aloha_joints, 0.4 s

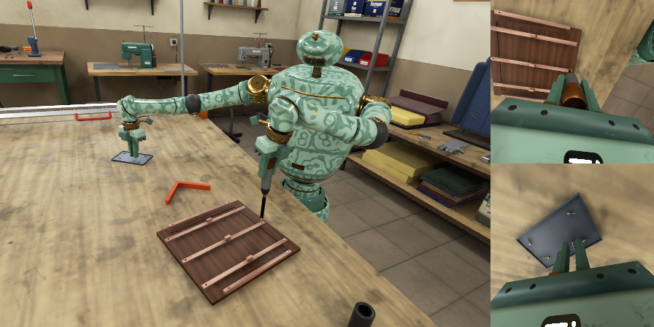R joints 58 63 -24 57 102 -120 24, 501 -632 33, 0 0 -100, 4 100 0, 12. L joints 105 8 -72 62 137 -125 -17, 598 15 198, -10 -19 -98, -90 44 1, 30. Torso joints 198. Base. Camera 1309 275 598, -81 -38 -45, -46 89 8
[1.838, 0.141, -1.253, 1.078, 2.386, -2.190, -0.294, 0.28, 1.014, 1.094, -0.414, 0.998, 1.785, -2.099, 0.418, 0.11, 0.198, 0.000, 0.000, 0.000]

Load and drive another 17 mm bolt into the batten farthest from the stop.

[1.833, 0.149, -1.253, 1.090, 2.382, -2.187, -0.294, 0.00, 1.015, 1.091, -0.415, 0.996, 1.783, -2.098, 0.418, 0.15, 0.198, 0.000, 0.000, 0.000]
